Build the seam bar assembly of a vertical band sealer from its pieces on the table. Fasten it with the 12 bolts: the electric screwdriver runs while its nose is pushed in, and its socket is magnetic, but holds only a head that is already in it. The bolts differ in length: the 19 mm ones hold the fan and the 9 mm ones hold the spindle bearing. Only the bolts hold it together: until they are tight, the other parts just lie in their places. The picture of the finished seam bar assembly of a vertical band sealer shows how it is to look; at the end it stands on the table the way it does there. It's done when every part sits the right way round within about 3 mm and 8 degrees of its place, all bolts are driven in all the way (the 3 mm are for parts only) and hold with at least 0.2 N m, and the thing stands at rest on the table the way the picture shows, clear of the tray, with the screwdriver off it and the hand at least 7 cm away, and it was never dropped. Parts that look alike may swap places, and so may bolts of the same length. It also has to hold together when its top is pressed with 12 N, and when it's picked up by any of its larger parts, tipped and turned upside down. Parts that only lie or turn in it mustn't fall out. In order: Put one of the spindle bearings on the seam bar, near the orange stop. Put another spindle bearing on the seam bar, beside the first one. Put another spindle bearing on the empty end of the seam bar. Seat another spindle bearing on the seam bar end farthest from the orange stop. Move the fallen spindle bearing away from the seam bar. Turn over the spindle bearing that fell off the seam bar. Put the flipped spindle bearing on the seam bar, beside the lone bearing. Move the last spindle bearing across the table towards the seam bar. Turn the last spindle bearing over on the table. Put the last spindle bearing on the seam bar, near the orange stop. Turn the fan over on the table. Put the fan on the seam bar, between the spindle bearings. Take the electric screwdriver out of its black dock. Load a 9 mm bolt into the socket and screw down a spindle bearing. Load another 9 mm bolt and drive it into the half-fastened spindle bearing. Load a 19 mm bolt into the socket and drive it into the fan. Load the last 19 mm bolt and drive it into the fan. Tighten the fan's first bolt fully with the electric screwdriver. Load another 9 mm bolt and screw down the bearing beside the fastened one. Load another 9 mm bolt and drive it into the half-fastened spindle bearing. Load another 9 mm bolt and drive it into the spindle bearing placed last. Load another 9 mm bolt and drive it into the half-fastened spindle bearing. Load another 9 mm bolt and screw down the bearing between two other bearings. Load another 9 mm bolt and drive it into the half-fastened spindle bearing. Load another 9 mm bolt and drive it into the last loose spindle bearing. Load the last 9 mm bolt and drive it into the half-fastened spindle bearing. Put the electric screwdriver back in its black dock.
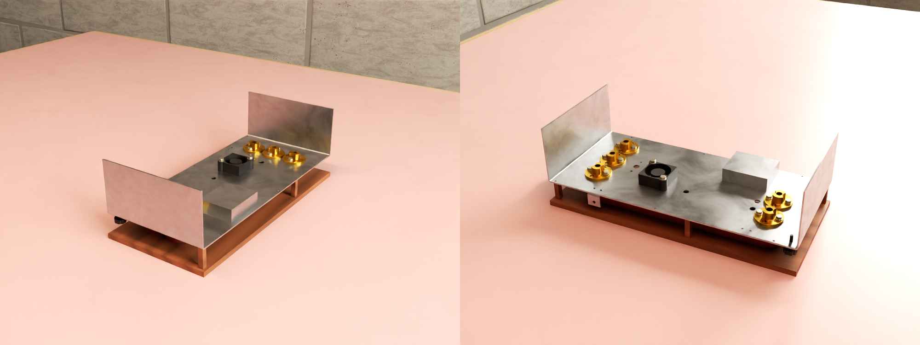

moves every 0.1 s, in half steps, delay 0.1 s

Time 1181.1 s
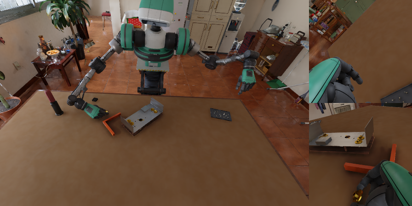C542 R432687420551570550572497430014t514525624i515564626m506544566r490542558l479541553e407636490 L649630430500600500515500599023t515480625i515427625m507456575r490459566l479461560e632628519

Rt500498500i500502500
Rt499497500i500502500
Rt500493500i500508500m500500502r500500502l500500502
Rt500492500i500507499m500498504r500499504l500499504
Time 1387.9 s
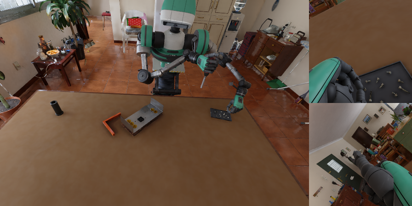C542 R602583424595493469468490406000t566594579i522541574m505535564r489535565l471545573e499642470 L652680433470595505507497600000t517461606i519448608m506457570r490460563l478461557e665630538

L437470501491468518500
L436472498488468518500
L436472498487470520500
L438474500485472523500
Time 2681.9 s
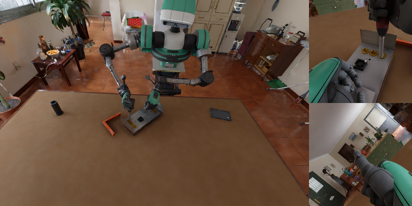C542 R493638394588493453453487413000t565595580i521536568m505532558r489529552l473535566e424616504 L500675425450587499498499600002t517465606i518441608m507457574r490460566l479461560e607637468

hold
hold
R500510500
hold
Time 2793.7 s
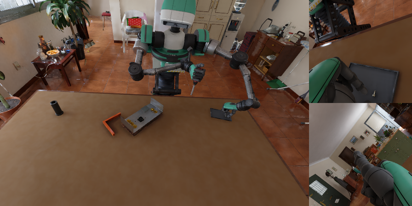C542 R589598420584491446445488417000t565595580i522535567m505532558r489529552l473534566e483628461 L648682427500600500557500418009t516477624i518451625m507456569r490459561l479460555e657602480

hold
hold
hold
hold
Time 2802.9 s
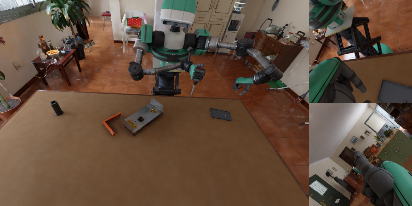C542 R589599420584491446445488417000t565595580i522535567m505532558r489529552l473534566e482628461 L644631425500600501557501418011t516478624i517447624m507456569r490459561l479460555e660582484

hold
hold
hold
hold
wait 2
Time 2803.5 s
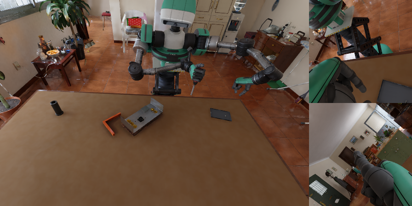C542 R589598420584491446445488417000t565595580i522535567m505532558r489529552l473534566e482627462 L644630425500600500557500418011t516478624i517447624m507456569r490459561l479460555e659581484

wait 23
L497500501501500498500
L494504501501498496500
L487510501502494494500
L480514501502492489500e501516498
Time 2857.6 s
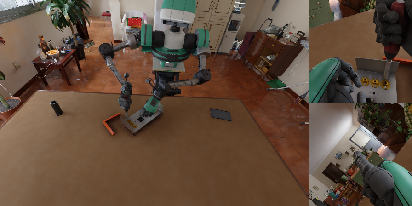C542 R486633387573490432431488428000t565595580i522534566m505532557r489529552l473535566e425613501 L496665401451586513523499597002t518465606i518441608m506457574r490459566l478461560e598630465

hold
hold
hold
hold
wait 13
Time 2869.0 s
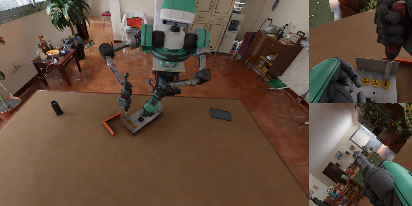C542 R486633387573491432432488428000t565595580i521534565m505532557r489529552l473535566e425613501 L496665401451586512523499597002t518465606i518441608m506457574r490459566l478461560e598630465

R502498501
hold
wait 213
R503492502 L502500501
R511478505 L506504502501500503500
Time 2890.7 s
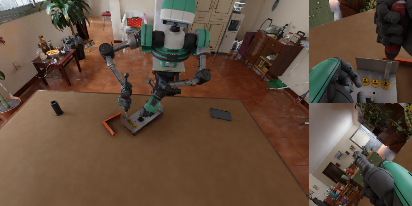C542 R486633387573491432432488428000t565595580i521534565m505532557r489529552l473535566e425613501 L496665401451586513523499597002t518465606i518441608m506457574r490459566l478461560e598630465

R526462508 L512506501501500506500
R551456517502500501500 L516508501500500507500
R569460522 L518510502502500508500
R572474521 L519514503502500508500
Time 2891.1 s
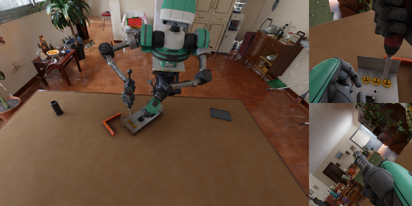C542 R493627389573491432432488428000t565595580i521534565m505532557r489529552l473535566e425612501 L498666401448584513523500597002t518465606i518441608m506457574r490459566l478461560e600632465

R558492517501500503500 L519516503503500509500
R534514510e510510485 L522518503502500511500
R516526506 L522520503502500511500
R503528499 L523520501502500511500
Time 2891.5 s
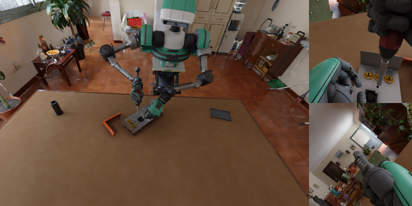C542 R503626392573492432432488428000t565595580i521534565m505532557r489529552l473535566e427615498 L502669402443581514523499597002t518465606i518441608m506457574r490459566l478461560e605635468

R500524500 L522522503504500512500
R499514502 L522520503504500512500
R499508502 L519520503502500511500
R499504502 L516516501501500510500
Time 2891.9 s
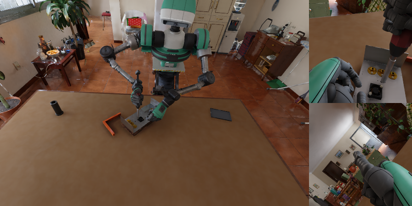C542 R503631392573492432432487428000t565595580i521534565m505532557r489529552l473535566e428617497 L506674402436575516523499597002t518465606i518441608m506457574r490459566l478461560e610639471

R499504502 L513516502502500508500e517506507
L513514502503500507500
R500502500 L511510502501500506500
hold
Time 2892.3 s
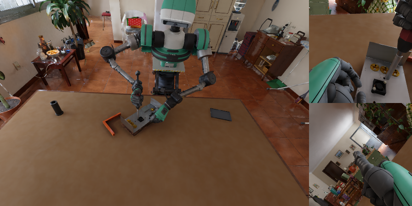C542 R503632392573492432432487428000t565595580i521534565m505532557r489529552l473535566e428617497 L509676402432571517523500597002t518465606i518441608m506457574r490459566l478461560e613640472

L503500499
hold
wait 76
R502500501
R503504502
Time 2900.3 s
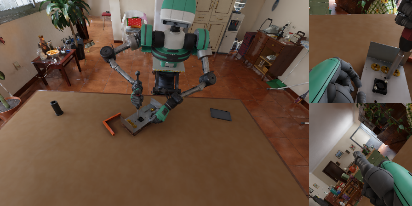C542 R503632392573492432432487428000t565595580i521534565m505532557r489529552l473535566e428617497 L509677402431570516523500597002t518465606i518441608m506457574r490459566l478461560e614641473

R503508502
R502508501
R502506501
hold
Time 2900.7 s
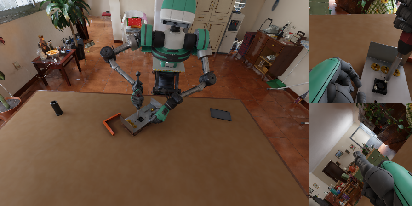C542 R503633392573492432432488428000t565595580i521534565m505532557r489529552l473535566e428618497 L509677402431570516523500597002t518465606i518441608m506457574r490459566l478461560e614641473

R502502501
R500502500
R502504501
R502504501
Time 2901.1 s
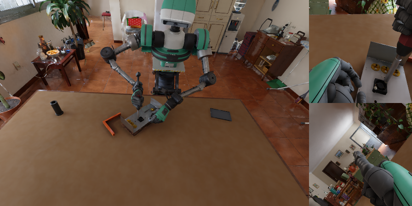C542 R503634392573492432432487428000t565595580i521534565m505532557r489529552l473535566e428618497 L509677402431570516523500597002t518465606i518441608m506457574r490459566l478461560e614641473

R501504503
R500506500
R501508498
R502510497
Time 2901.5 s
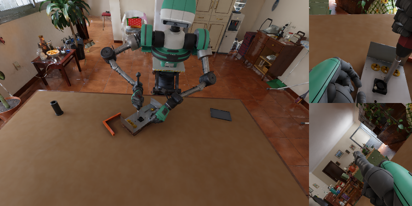C542 R503635393573492432432487428000t565595580i521534565m505532557r489529552l473535566e429619497 L509677402431570516523500597002t518465606i518441608m506457574r490459566l478461560e614641473

R503512499
R503514499
R503516499
hold
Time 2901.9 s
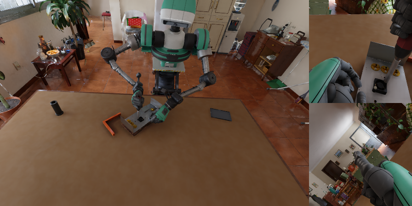C542 R504636392573493432432487428000t565595580i521534565m505532557r489529552l473534566e429619497 L509677403431570516523500597002t518465606i518441608m506457574r490459566l478461560e614641473

hold
hold
hold
hold
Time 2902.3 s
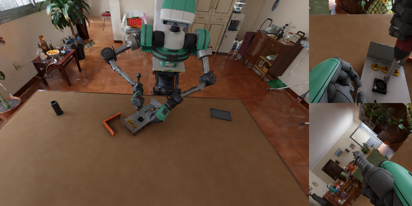C542 R504636392573494432432487428000t565595580i522534565m505531557r489529552l473534566e429619496 L509677403431570516523500597002t518465606i518441608m506457574r490459566l478461560e614641473

hold
hold
hold
hold
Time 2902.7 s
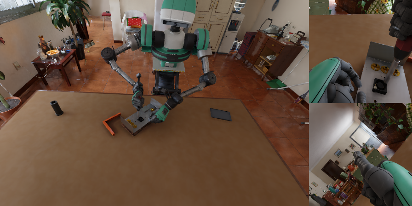C542 R504636392573494432432487428000t565595580i522534565m505531557r489529552l473534566e429619496 L509677403431570516523500597002t518465606i518441608m506457574r490459566l478461560e614641473

hold
hold
hold
R498500499
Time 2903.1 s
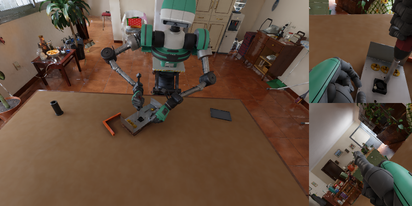C542 R504636392573494432432487428000t565595580i522534565m505531557r489529552l473534566e429619496 L509677403431570516523500597002t518465606i518441608m506457574r490459566l478461560e614641473

R497492501
R496488502
R495486504
R498476503
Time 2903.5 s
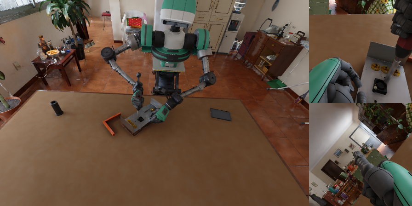C542 R504635392573493432432487428000t565595580i521534565m505531557r489529552l473535566e429619497 L509677402431570516523500597002t518465606i518441608m506457574r490459566l478461560e614641473

R499470504
R501480503500500500500
hold
hold
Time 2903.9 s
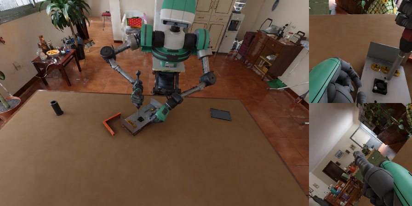C542 R503631393573492432432488428000t565595580i521534565m505531557r489529552l473535566e428617498 L509677402431570516523500597002t518465606i518441608m506457574r490459566l478461560e614641473

R500498500
hold
hold
hold
hold
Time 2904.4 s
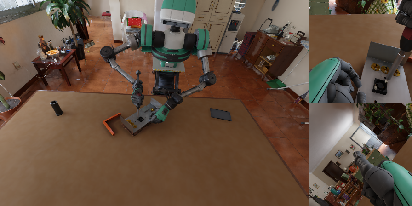C542 R503631393573492432432488428000t565595580i521534565m505531557r489529552l473535566e428617498 L509677402431570516523500597002t518465606i518441608m506457574r490459566l478461560e614641473

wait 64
R502498501
R517492499 L504498501
R534486499e512504479 L509498501
R544488498 L513498502
R540500498502500501500 L518498502
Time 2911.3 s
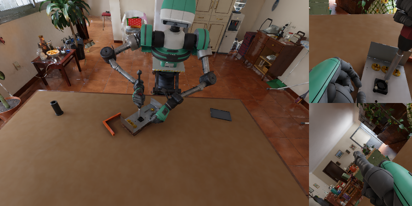C542 R505630393573491432432488428000t565595580i521534565m505531557r489529552l473535566e429618496 L510677402431571516523500597002t518465606i518441608m506457574r490459566l478461560e614641473

R523506498 L521498502
R507508500 L522500503
R502506501 L521500504
R501504503 L521500502
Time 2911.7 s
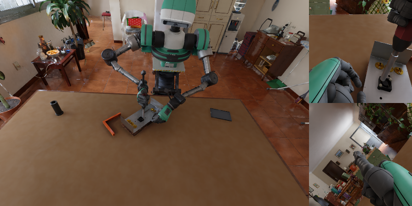C542 R512631392573492432432488428000t565595580i521534565m505531557r489529552l473535566e431620493 L514677403431570516523500597002t518465606i518441608m506457574r490459566l478461560e618641474

R502502501 L519500501
L516500501
hold
R499498502
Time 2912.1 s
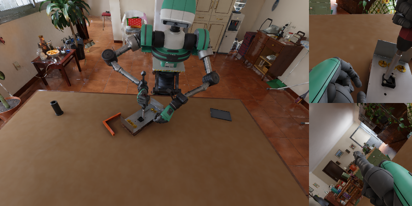C542 R512632392573492432432488428000t565595580i521534565m505531557r489529552l473535566e432621493 L518677403431570516523500597002t518465606i518441608m506457574r490459566l478461560e621641475

hold
hold
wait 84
R502500501
R503504502
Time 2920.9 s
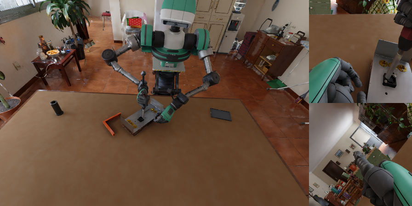C542 R512632392573492432432488428000t565595580i521534565m505532557r489529552l473535566e431621493 L518677403431570516523500597002t518465606i518441608m506457574r490459566l478461560e621641475

R502510504
R501510503
R502506501
R500504500
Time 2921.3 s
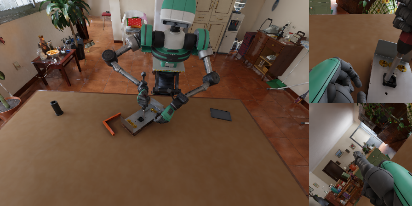C542 R512633393573492432432488428000t565595580i521534565m505532557r489529552l473535566e432621493 L518677403431570516523500597002t518465606i518441608m506457574r490459566l478461560e621641475

hold
R500502500
R500502500
R500504500
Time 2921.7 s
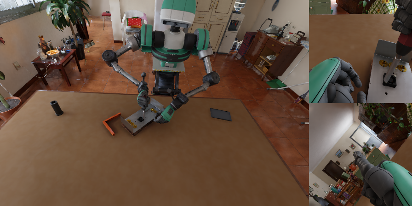C542 R512634393573492432432488428000t565595580i521534565m505532557r489529552l473535566e432622493 L518677403431570516523500597002t518465606i518441608m506457574r490459566l478461560e621641475

R502504501
R503504499
R503506499
R503510499
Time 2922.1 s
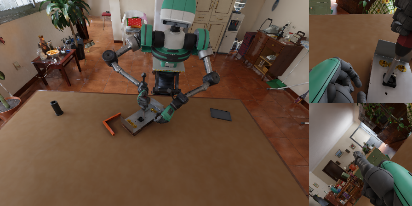C542 R512635392573492432432488428000t565595580i521534565m505532557r489529552l473535566e432622493 L518677403431570516523500597002t518465606i518441608m506457574r490459566l478461560e621641475

R503512499501500498500
R503516499
R503516499
R503514499
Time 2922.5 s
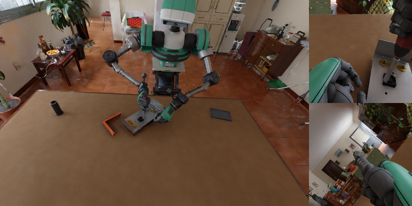C542 R512636392573493432432487428000t565595580i521534565m505532557r489529552l473535566e433622492 L518677403431570516523500597002t518465606i518441608m506457574r490459566l478461560e621641475

L501500498
hold
hold
hold
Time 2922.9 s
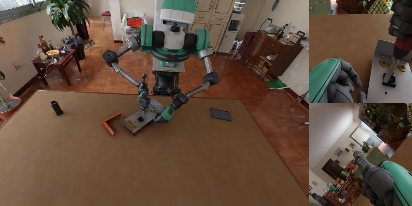C542 R513636392573494432432487428000t565595580i522534565m505531557r489529552l473534566e433623492 L518677403431570516523500597002t518465606i518441608m506457574r490459566l478461560e621641475

hold
hold
hold
hold
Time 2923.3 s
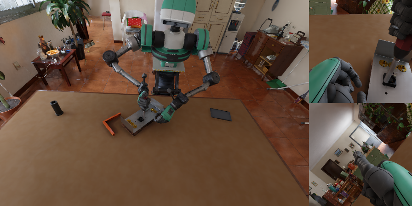C542 R513636392573494432432487428000t565595580i522534565m505531557r489529552l473534566e433623492 L518677403431570516523500597002t518465606i518441608m506457574r490459566l478461560e621641475

hold
hold
hold
R502502501
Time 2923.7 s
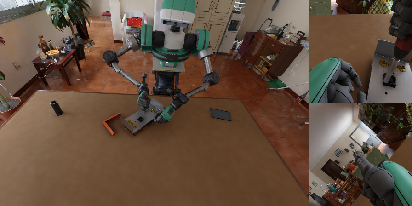C542 R513636392573494432432487428000t565595580i522534565m505531557r489529552l473534566e433623492 L518677403431570516523500597002t518465606i518441608m506457574r490459566l478461560e621641475

R499496502
R498490503
R498488503
R501480503
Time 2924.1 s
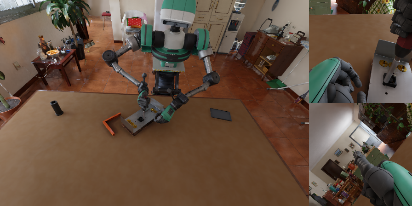C542 R512635392573494432432488428000t565595580i522534565m505531557r489529552l473535566e432622493 L518677403431570516523500597002t518465606i518441608m506457574r490459566l478461560e621641475

R502470501
R502476501
hold
R499498502
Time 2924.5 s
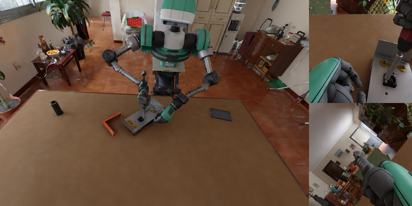C542 R512632393573492432432488428000t565595580i521534565m505531557r489529552l473535566e432621493 L518677403431570516523500597002t518465606i518441608m506457574r490459566l478461560e621641475

hold
hold
hold
hold
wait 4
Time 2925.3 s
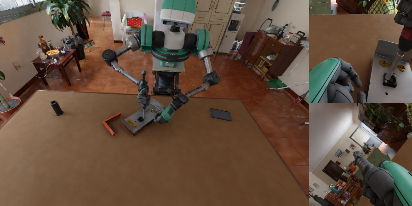C542 R512631393573492432432488428000t565595580i521534565m505531557r489529552l473535566e432621493 L518677403431570516523500597002t518465606i518441608m506457574r490459566l478461560e621641475

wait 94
R502498501
R507486512 L501498503502506504500
R516470530 L503498507504514505500
R530464556e490486508 L503496509504518508500
R544470582 L502496511504518508500
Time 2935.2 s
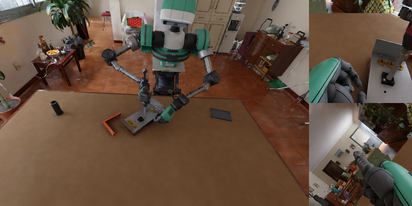C542 R514628396573492432431488428000t565595580i521534565m505531557r489529552l473535566e431620494 L518677404431569522529499596002t518465606i518441608m506457574r490459566l478461560e621640474

R549484593 L501496510506518509500
R547498589 L501498510506518509500
R536516562 L502498508503520509500
R521530533 L504500508503520509500
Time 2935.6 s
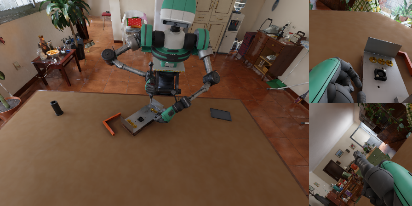C542 R523626414573492432431489428000t565595580i521534565m505531557r489529552l473535566e430621496 L518676406430563533541498591002t518465606i518441608m506457574r490459566l478461560e620639474

R509536511 L503500509504518508500
R505534503 L501500510506518509500
R502522501 L502498508504518508500
R502512501 L502500508504520508500
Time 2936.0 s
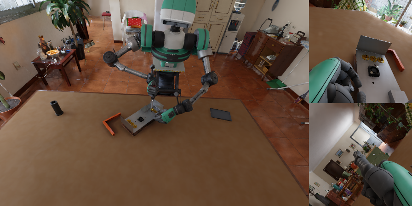C542 R525633416573492432431488428000t565595580i521534565m505531557r489529552l473535566e432625496 L519676408431558544553498585002t518465606i518441608m506457574r490459566l478461560e617641474

R500506500 L502500508504518508500
R500504500 L501502510506518509500
R499502502 L502502508504518508500
R499502502 L501500510503518509500
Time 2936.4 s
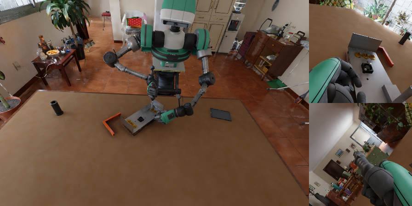C542 R525634416573492432431488428000t565595580i521534565m505531557r489529552l473535566e432626496 L519676410434552555563499577002t518465606i518441608m506457574r490459566l478461560e612641473

L501500506503514507500
hold
hold
hold
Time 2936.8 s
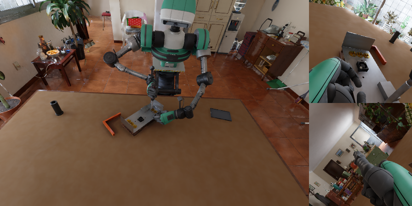C542 R525635416573492432431488428000t565595580i521534565m505531557r489529552l473535566e432626496 L519676411437549560569500572002t518465606i518441608m506457574r490459566l478461560e608640471

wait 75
R500502500
R500504500
R500506500
R500504500
R500504500
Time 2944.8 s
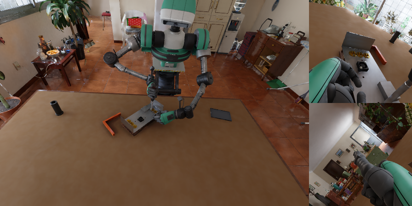C542 R525635416573492432432488428000t565595580i521534565m505531557r489529552l473535566e433626496 L519676411437549560569500572002t518465606i518441608m506457574r490459566l478461560e608640471

hold
R501502503
R501502503
hold
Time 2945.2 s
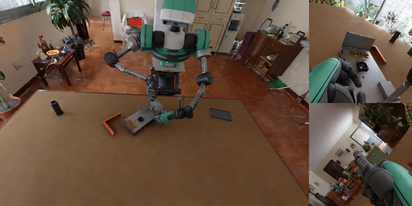C542 R525636416573492432432488428000t565595580i521534565m505531557r489529552l473535566e433627496 L519676411437549560569500572002t518465606i518441608m506457574r490459566l478461560e608640471

hold
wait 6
R502500501e501494496
R502502501
L501498503
